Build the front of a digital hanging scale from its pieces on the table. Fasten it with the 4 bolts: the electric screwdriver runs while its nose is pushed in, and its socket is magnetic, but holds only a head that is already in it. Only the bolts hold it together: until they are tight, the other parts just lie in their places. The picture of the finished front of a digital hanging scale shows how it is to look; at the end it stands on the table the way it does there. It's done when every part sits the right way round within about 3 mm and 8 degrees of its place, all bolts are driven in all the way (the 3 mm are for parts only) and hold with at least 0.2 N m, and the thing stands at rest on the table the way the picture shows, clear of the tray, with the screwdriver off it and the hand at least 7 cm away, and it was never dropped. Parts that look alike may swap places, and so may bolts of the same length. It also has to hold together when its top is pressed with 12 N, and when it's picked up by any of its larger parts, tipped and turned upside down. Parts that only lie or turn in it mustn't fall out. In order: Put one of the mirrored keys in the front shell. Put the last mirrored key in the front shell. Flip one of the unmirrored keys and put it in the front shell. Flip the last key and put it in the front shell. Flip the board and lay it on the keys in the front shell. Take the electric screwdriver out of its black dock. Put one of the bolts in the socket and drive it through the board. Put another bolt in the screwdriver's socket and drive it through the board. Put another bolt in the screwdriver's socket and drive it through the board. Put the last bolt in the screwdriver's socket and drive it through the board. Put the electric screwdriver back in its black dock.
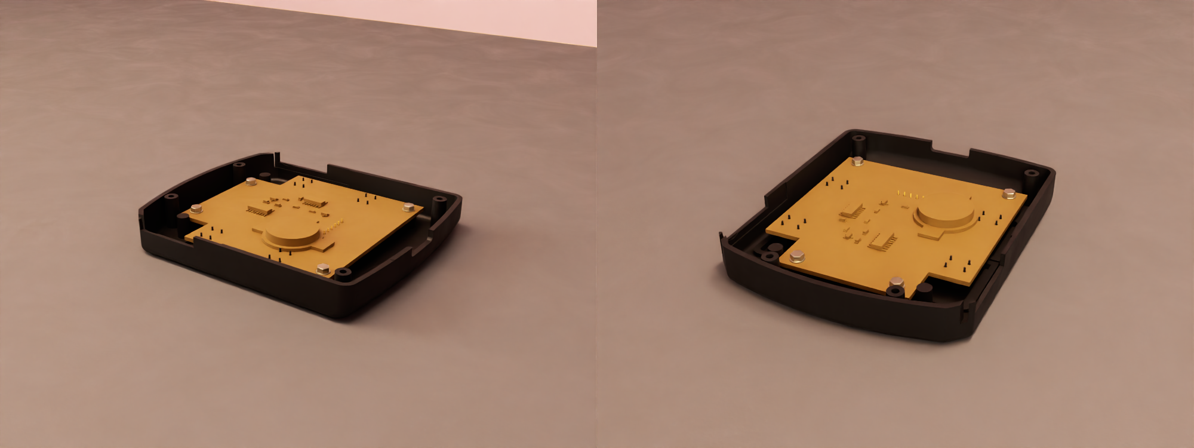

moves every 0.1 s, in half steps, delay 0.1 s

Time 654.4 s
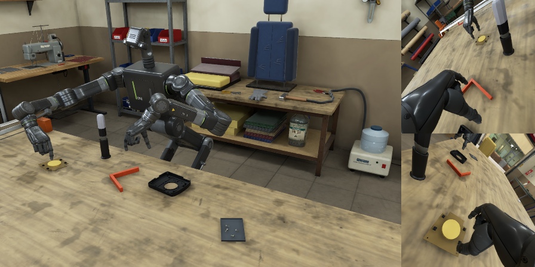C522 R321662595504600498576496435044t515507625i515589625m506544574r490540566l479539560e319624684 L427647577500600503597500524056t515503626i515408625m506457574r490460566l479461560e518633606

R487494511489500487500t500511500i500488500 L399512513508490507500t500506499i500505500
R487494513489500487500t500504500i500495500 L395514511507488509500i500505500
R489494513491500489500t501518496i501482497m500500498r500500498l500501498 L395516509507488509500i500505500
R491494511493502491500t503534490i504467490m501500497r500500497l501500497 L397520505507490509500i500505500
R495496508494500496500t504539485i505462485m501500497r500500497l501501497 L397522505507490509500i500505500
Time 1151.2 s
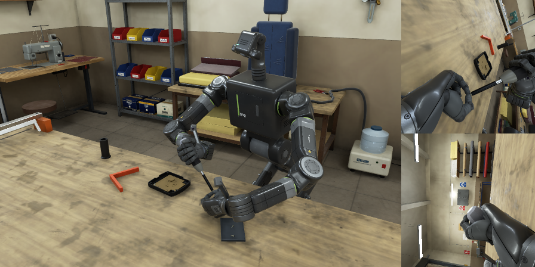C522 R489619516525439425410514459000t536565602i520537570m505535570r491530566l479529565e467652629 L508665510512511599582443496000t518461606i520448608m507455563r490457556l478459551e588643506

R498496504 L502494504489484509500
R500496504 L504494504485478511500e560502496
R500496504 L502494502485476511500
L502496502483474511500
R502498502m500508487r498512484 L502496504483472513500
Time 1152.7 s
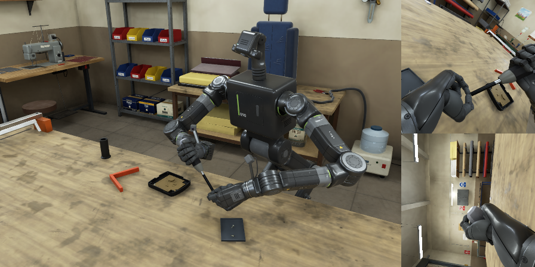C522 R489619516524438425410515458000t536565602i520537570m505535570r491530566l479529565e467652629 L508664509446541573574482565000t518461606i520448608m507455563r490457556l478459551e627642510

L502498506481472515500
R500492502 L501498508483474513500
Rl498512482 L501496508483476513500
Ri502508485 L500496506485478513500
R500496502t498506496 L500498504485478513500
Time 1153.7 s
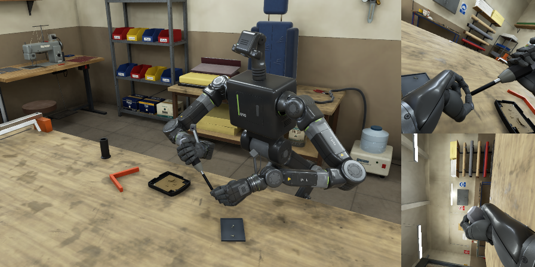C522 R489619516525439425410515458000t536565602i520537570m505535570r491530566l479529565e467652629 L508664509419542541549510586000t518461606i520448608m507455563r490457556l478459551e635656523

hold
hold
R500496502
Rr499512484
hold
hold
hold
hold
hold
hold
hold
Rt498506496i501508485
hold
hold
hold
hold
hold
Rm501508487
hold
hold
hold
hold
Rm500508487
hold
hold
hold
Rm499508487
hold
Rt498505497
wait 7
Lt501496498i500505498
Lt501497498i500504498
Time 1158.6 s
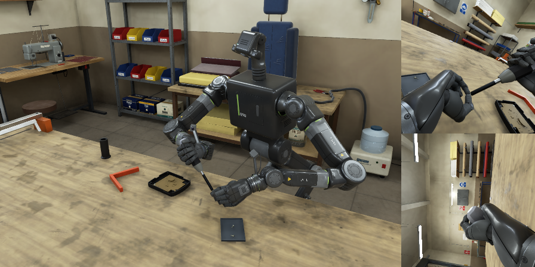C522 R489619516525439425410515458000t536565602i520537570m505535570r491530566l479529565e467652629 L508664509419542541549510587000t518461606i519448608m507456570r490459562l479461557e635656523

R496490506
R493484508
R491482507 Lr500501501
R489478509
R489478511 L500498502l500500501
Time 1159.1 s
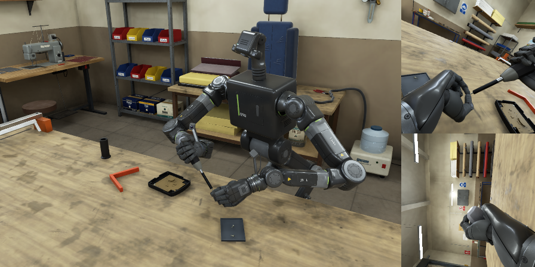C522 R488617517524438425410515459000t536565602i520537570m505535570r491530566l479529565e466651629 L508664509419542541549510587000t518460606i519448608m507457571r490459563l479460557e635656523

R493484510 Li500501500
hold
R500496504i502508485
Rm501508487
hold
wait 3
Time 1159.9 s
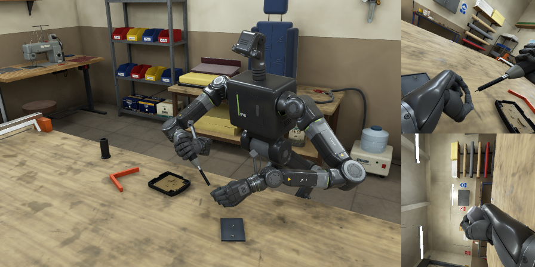C522 R486615518524438425410515459000t536565602i520537570m506535570r491530566l479529565e465650631 L508664509419542541549510587000t518460606i519449608m507457571r490460564l479460558e635656523

Rm500508487
hold
hold
hold
Rm499508487
Rr499512484
hold
hold
Ri501508485
hold
hold
hold
Rl499512482
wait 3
Rl498512482
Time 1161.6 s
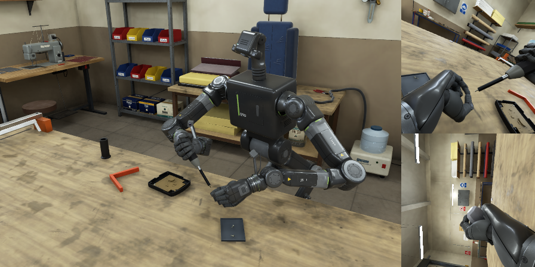C522 R486615518524438425410515459000t536565602i520537570m505535570r491530566l479529565e465650631 L508664509419542541549510587000t518460606i519449608m507457571r490460564l479460558e635656523

Rm500508487
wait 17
Rm501508487
hold
hold
hold
hold
Rm500507487
Rt499505497
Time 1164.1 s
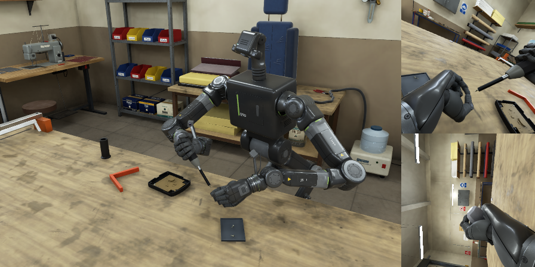C522 R486615518524438425410515459000t536565602i520537570m506535570r491530566l479529565e465650631 L508664509419542541549510587000t518460606i519449608m507457571r490460564l479460558e635656523

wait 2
Rm499508487
hold
R500496504502500502500 L500498504
R498494506504502504500 L497496508496504498500t500502500i500498500m499500501r500500501
R495494510506504506500t498505497 L493496512493508491500t500504501i499493500m499500502r500500502l500500501
R495492518511508511500 L489494517487514485500t500505501i499492500m500500502l500500502
R492494526515512515500 L484496525481518479500m500500502
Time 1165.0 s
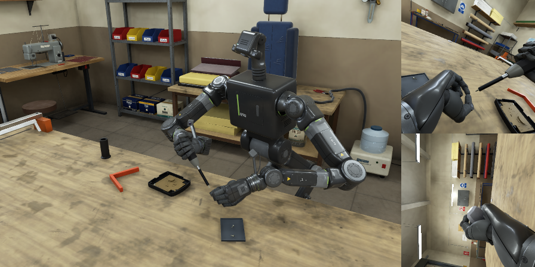C522 R486614519525440424409513460000t536565602i520537570m505535570r491530566l479529565e464650631 L507664510421544542551510585000t518462606i519446608m506457572r490460565l479461558e634655522

R490492531521516519500 L478494531476524472500
R488496533523516522500e470468524 L475494536474528468500t500501500i500499500
R486496535527518522500 L473494536470532464500
R486498535526518524500 L473496538468534464500
R488502533527518522500m500508487 L471496538468532464500
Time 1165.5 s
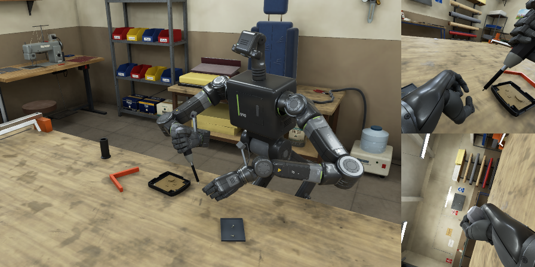C522 R484615524523455414404505471000t536565602i520537570m505535570r491530566l479529565e458644637 L503664516439565545567512573003t517466607i518440608m506457574r490460566l479461560e625646511

R488508529527518522500r498512484 L471496538470532466500
R490512525527518522500 L473496540468532466500
R495514520527518522500 L475498540470530468500
R497514516523516518500e492480495 L477500537472526472500
R499512512519514515500 L480498529477522478500
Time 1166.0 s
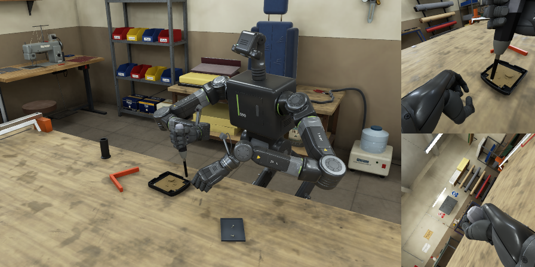C522 R480618531514481403401491487000t536565602i520537570m505535570r491530566l479529565e454638641 L497665525476591535588504548003t517466607i518440608m506457574r490460566l479461560e606642505

R501512508515510511500 L487498521485516485500
R502506504510506507500t498506497 L491496515491510489500
R502502502506502502500
hold
hold
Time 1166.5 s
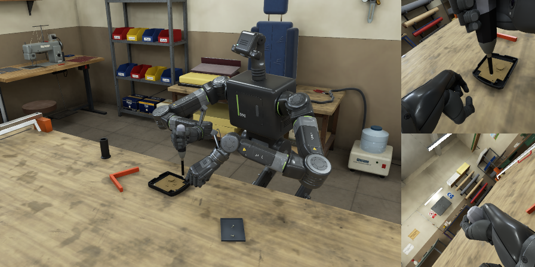C522 R480621533508492401402484493000t536565602i520537570m505535570r491530566l479529565e453636640 L494665529492596526593498537003t517466607i518440608m506457574r490460566l479460560e594640504

hold
Rl497511482
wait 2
Rt498506496l498512482 L502498502498500500500
Rm501508487
hold
Rl498512482 L500496502
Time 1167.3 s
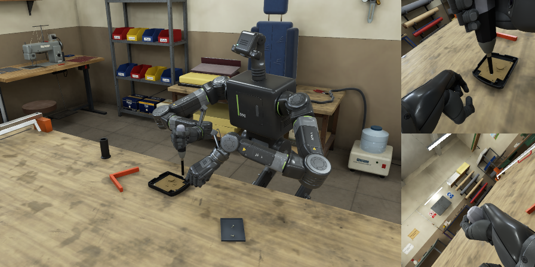C522 R480621533508492401402484493000t536565602i520537570m506535570r491530566l479529565e453636640 L494665529492597525593498537003t517466607i518440608m506457574r490460566l479460560e595640504

Rr499512484
hold
Rm500508487l499512481
hold
Rt498506496
hold
Rm499508487l498512482
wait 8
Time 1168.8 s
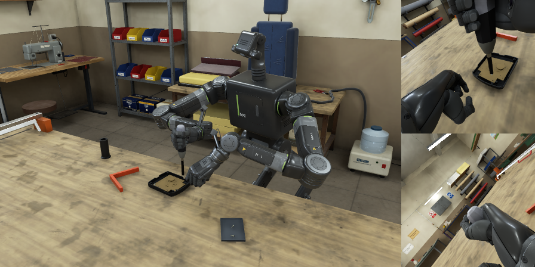C522 R480621533508492401402484493000t536565602i520537570m505535570r491530566l479529565e453636640 L494665529492597525593498537003t517466607i518440608m506457574r490460566l479461560e594640504

hold
Rm500508487
hold
hold
hold
Ri502508485
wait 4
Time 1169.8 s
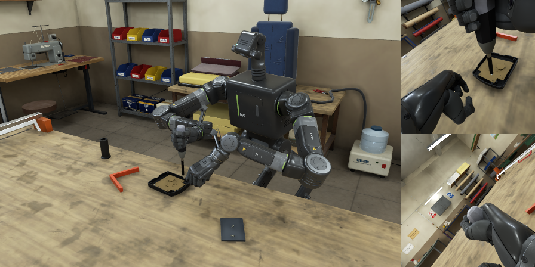C522 R480621533508492401402484493000t536565602i520537570m505535570r491530566l479529565e453636640 L494665529492597525593498537003t517466607i518440608m506457574r490460566l479460560e594640504

hold
hold
hold
Rt498505497
hold
hold
Rr498512484
hold
Ri501508485
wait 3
Rm501508488
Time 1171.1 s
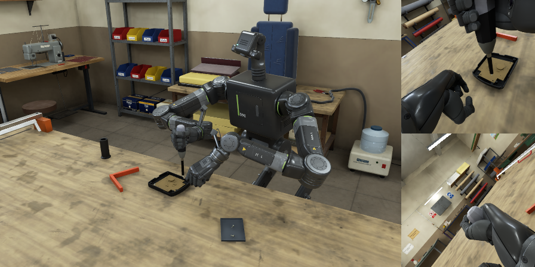C522 R480621533508492401402484493000t536565602i520537570m505535570r491530566l479529565e453636640 L494665529492597525593498537003t517466607i518440608m506457574r490460566l479460560e594640504

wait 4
Rm500507487
Rl498512483
Rr499512484
hold
hold
Rm499507487
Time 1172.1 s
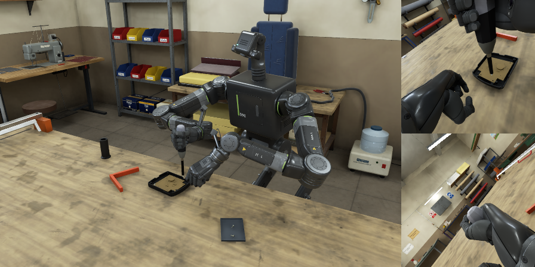C522 R480621533508492401402484493000t536565602i520537570m506535570r491530566l479529565e453636640 L494665529492597525593498537003t517466607i518440608m506457574r490460566l479460560e594640504

hold
hold
hold
hold
hold
Rl498512482
hold
hold
Rm500507487
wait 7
R502498502
R500504502
R500512502
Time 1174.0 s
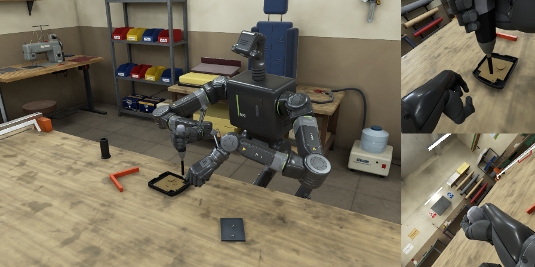C522 R480621533508492401402484493000t536565602i520537570m505535570r491530566l479529565e453636640 L494665529492597525593498537003t517466607i518440608m506457574r490460566l479461560e594640504

R500522502
R502526502
R502526504
R502522504m501507487
R500514504l499512482
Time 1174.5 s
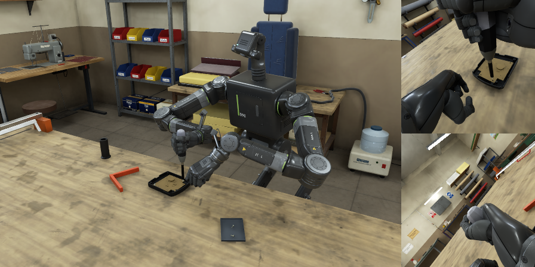C522 R480627533508492401402484493000t536565602i520537570m505535570r491530566l479529565e454640641 L494665529492597525593498537003t517466607i518440608m506457574r490460566l479460560e594640504

R498508502
hold
Rm500507487
Rl498512482
Rr498512484
hold
hold
hold
Rm499507487
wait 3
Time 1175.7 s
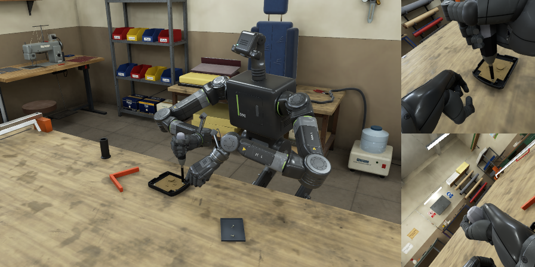C522 R479630533508492401402484493000t536565602i520537570m505535570r491530566l479529565e455641642 L494665529492597525593498537003t517466607i518440608m506457574r490460566l479461560e594640504

Rt498506497
hold
Rm500507487
Rr499512484
hold
hold
hold
Rt498506496
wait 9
Rm501507487
hold
hold
hold
Rm500507487
Ri502508485
hold
Rt498506496
hold
hold
hold
Rm499507487
Rl497512482
hold
R502498500e498494496
R502500500l498512482
R502502502
R502502502i501508485
Rr498512484l498512482
R502500502
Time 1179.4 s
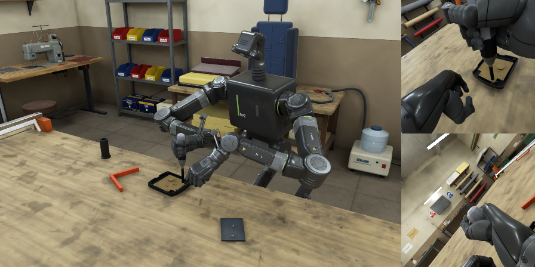C522 R480630533508493401402484493000t536565602i520537570m505535570r491530566l479529565e455641641 L494665529492597525593498537003t517466607i518440608m506457574r490460566l479460560e594640504

R502502502
R502504502t499506496
R502502502m500507486
R502502502
R500502502
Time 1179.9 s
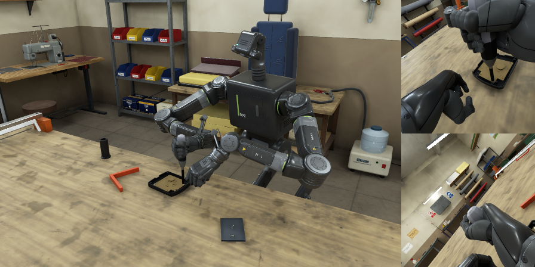C522 R480632533508492401402484493000t536565602i520537570m505535570r491530566l479529565e455642641 L494665529492597525593498537003t517466607i518440608m506457574r490460566l479460560e594640504

Rl499512482
R500496502
hold
Rt498505497m500507487r499512484
hold
Rl498512482
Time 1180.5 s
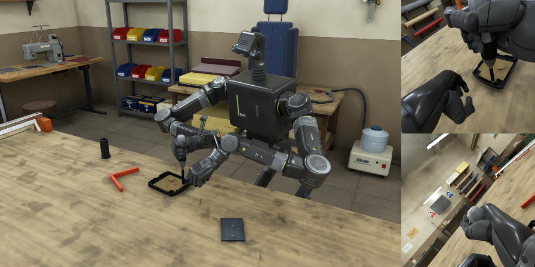C522 R480632532508493401402484493000t536565602i520537570m505535570r491530566l479529565e455642641 L494665529492597525593498537003t517466607i518440608m506457574r490460566l479460560e594640504

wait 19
Rt497505498m500508487r498512484
hold
hold
hold
hold
Rt498506496
hold
hold
Rr499512484
hold
hold
Rt499506496
hold
hold
hold
Rm500508488
hold
R502498502
R502502502
R502508502
R502514502
R500518502
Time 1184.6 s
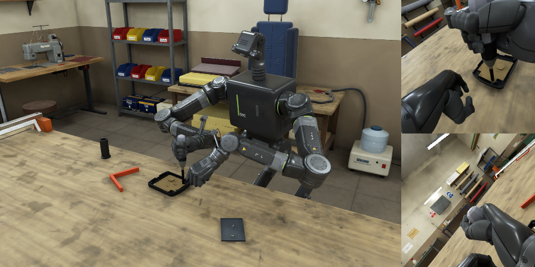C522 R480632533508493401402484493000t536565602i520537570m506535570r491530566l479529565e455642641 L494665529492597525593498537003t517466607i518440608m506457574r490460566l479461560e594640504

R500520502
R498522504
R498522504
R498522504m500507487
R498522504
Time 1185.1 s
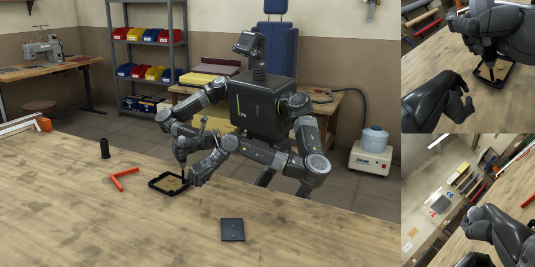C522 R480633533508493401402483493000t536565602i520537569m506535570r491530566l480529565e456643642 L494665529492597525593498537003t517466607i518440608m506457574r490460566l479460560e594640504

R498522504
R498522504
Rr498512484
R498522504
Rm499507487
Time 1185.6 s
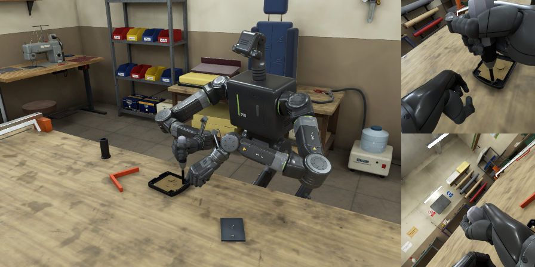C522 R480633532508494401402483493000t536565602i520537569m506535570r491530566l480529565e456643641 L494665529492597525593498537003t517466607i518440608m506457574r490460566l479461560e594640504

R498524506
hold
Rt497506496
hold
R498524506
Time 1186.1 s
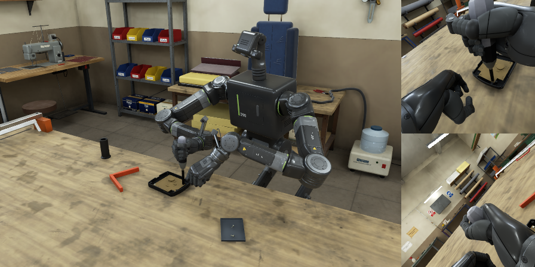C522 R480634532508494401402483493000t536565602i520537569m505535570r491530566l480529565e456643642 L494665529492597525593498537003t517466607i518440608m506457574r490460566l479460560e594640504

hold
R496524506t498505497
R496524504
hold
R498526504
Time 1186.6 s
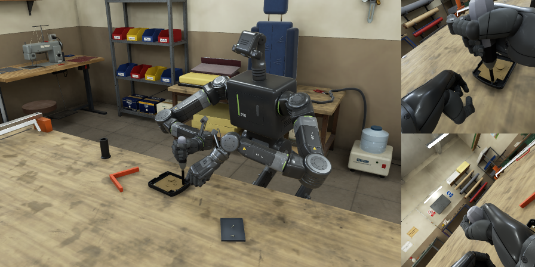C522 R480634532508494401402483493000t536565602i520537569m505535570r491530566l480529565e456643642 L494665529492597525593498537003t517466607i518440608m506457574r490460566l479460560e594640504

hold
hold
hold
hold
hold
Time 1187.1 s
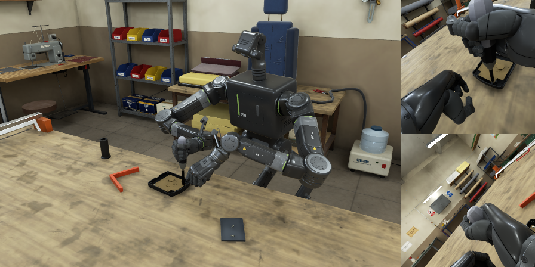C522 R480634532508494401402483493000t536565602i520537569m505535570r491530566l480529565e456643641 L494665529492597525593498537003t517466607i518440608m506457574r490460566l479460560e594640504

R496524506498502498500
Rr498512484
hold
hold
hold
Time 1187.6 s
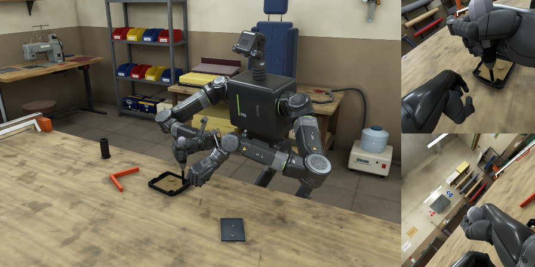C522 R480634532508494401402483493000t536565602i520537569m505535570r491530566l480529565e456643641 L494665529492597525593498537003t517466607i518440608m506457574r490460566l479460560e594640504

hold
Rt499505497
hold
hold
hold
hold
